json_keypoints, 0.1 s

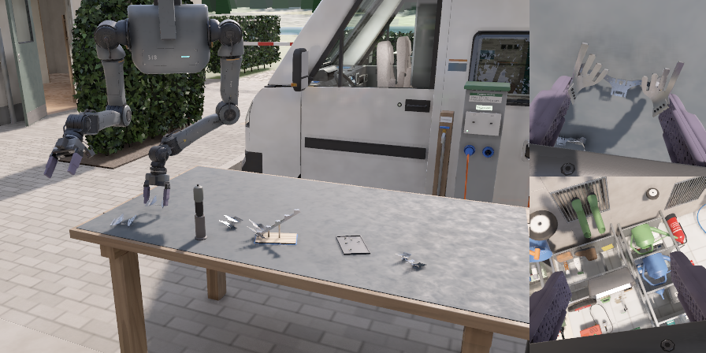R 508 -370 312, 74 -20 -65, 41 89 19, 94. L 153 -100 50, 24 -11 -96, 40 92 -1, 83. Base. Camera 2205 169 820, -95 10 -31, 11 99 -1
{"right": {"points": [419.5, -346.3, 389.4, 484.7, -420.8, 300.9, 531.2, -319.1, 322.9]}, "left": {"points": [123.7, -86.4, 166.1, 173.1, -52.3, 50.1, 132.2, -147.2, 50.8]}, "base": [0.0, 0.0, 0.000]}

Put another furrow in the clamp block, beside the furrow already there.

{"right": {"points": [419.2, -346.2, 389.5, 484.5, -420.7, 301.0, 531.0, -319.0, 323.0]}, "left": {"points": [136.4, -70.6, 172.5, 179.9, -39.4, 55.4, 148.3, -127.1, 57.5]}, "base": [-0.1, 0.0, 0.000]}
